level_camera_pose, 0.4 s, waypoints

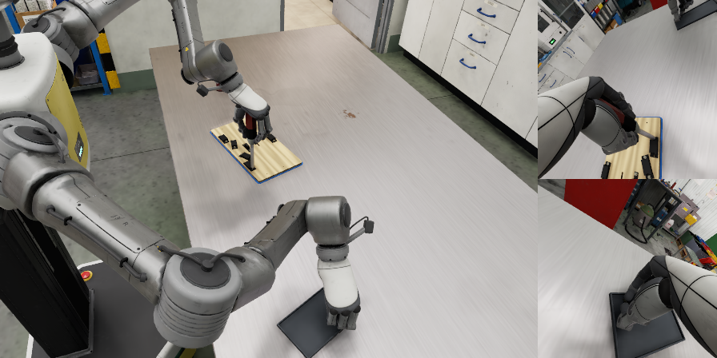R 156 787 429, 3 100 1, 13 1 -99, 0, tips 18 39 122, 19 62 124, 7 47 80, -11 43 71. L -48 660 904, -2 100 4, -92 -4 38, 20, tips 15 -30 134, 25 -66 135, 7 -66 135, -11 -47 60. Base. Camera 794, 0 67 74, 100 0 0
R539697357503600501513501401000t500500500i500500500m500500500r500500500 L488665476498600504408496538020t500500500i500500500m500500500r500500500 B500500500

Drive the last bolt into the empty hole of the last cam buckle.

R539697358503600501513501401000i499501501 L488665476498600504408496538004t491469488i497515495m500513494
